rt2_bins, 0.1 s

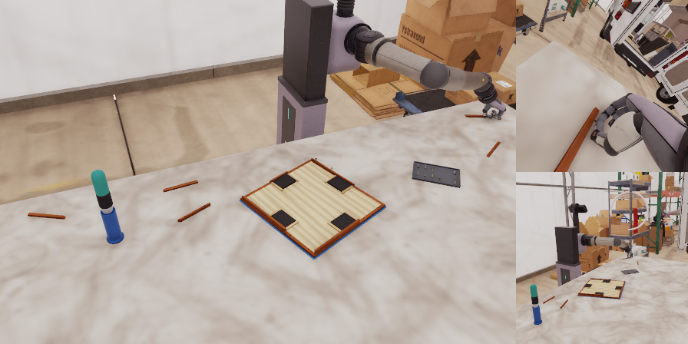R 523 -384 0, 5 12 -99, 91 -41 -1, 0, tips 15 34 90, 16 45 91, 5 37 57, -8 35 51. Base. Camera -847 -1494 914, 27 74 -61, 94 -35 0

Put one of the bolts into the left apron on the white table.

0 129 128 128 128 128 128 254 128 128 128 128 128 128 128 128 128 128 128 128 128 128 128
